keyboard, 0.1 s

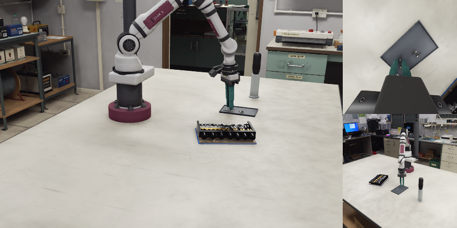R 252 506 1574, 8 100 3, 38 0 -93, 11. Camera 532, 0 33 94, 100 -1 0

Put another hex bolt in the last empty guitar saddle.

-
